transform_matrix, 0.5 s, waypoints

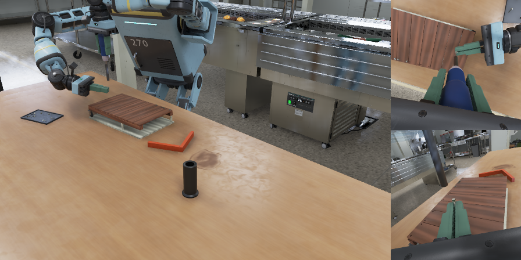R 478 8 117, -24 96 -15, 97 24 0, 2. L 469 19 277, 0 0 -100, -21 -98 0, 34. Base. Camera 1590 935 619, -81 -38 -44, -42 91 0
right matrix: -0.037 0.970 -0.242 0.478 0.149 0.245 0.958 0.008 0.988 -0.001 -0.154 0.117; gripper: 0.002
left matrix: 0.977 -0.214 -0.005 0.469 -0.214 -0.977 0.003 0.019 -0.005 -0.002 -1.000 0.277; gripper: 0.034
base: 0.000 0.000 0.000

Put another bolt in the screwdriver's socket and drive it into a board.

right gripper: 0.003
left matrix: 0.977 -0.214 -0.005 0.477 -0.214 -0.977 0.003 0.019 -0.005 -0.002 -1.000 0.258; gripper: 0.020
